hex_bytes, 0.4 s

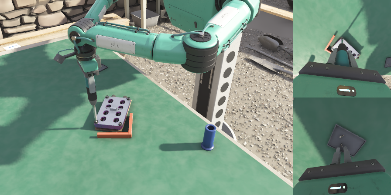R -289 734 1313, 0 100 0, -6 0 -100, 12. L -202 561 827, 1 100 1, -43 0 90, 34. Base. Camera 1527, 0 59 80, 100 0 0

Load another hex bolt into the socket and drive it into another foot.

800800800800800800E4680280685B800800800C7A800800800
